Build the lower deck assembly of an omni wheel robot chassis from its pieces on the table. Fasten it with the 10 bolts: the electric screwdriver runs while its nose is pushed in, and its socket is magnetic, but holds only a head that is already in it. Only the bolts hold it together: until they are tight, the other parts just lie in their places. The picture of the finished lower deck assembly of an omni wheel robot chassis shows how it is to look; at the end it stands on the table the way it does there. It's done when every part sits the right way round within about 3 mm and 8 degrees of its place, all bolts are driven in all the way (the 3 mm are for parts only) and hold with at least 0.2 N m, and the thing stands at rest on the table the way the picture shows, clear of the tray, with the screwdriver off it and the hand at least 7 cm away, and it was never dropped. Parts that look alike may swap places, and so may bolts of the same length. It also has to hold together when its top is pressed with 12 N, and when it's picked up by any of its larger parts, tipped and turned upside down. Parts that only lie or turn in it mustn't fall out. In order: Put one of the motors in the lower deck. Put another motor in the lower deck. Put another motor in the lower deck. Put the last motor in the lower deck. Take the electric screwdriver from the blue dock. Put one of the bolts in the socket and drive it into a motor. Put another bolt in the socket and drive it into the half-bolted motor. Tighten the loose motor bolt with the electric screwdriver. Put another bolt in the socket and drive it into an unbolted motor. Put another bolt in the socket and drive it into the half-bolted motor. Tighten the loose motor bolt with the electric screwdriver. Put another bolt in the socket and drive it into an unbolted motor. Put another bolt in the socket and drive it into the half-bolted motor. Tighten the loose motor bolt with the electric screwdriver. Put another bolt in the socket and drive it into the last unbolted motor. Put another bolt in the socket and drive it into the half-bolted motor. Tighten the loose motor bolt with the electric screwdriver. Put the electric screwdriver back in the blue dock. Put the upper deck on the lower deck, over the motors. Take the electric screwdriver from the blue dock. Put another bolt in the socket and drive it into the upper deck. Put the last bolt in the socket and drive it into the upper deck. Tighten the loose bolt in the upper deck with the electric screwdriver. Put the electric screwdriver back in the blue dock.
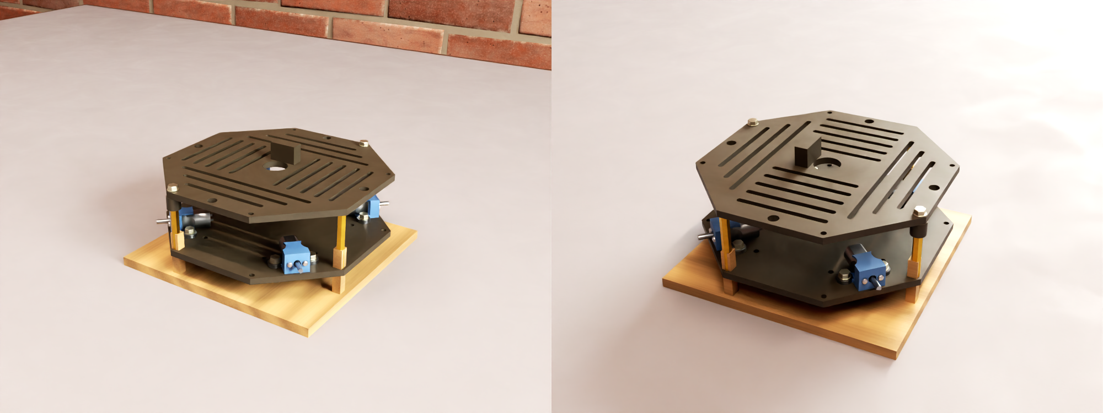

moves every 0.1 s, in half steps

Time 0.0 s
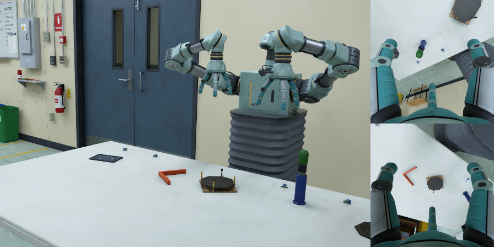C510 R538537669501600501581500441142t500418647i571541647m429541647e489500714 L590537582500600500419500559142t500582647i571459647m429459647e656495600

R502498502 L502498502
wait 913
Rt500502500i498499500m502499500
R497502506500498500500t500511500i491495500m509495500
R490510510500494500500t500512500i490494500m510494500
R476526520500488500500t500510500i491495500m509495500
R462540532500482500500t500507499i491495499m509495499
R445558543500474500500t500506500i491495500m509495500
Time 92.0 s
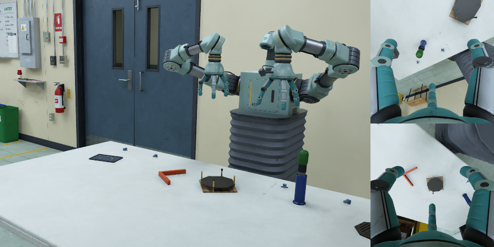C510 R535540672501600501584500445118t500432647i558533647m442533647e486502717 L590537581500600500419500559142t500582647i571459647m429459647e656495600

R434572551500468500500t500505500i491495500m509495500
R426582558500464500500t500506500i490494500m510494500
R423584563500462500500t500507500i490494500m510494500
R423586563500462500500t500508500i490494500m510494500
R421586563500462500500t500508500i490494497m510494497
